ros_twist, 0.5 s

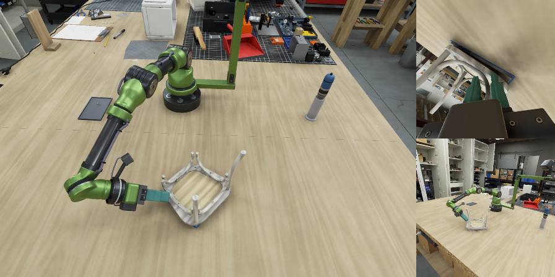R 509 -9 44, -22 79 -57, -45 -60 -66, 21. Camera 835 110 656, -68 1 -73, -2 100 3

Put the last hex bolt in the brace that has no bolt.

twist: {linear: {x: 0.012, y: -0.009, z: 0.000}, angular: {x: 0.00, y: 0.00, z: 0.00}}
gripper: {position: 0.021}
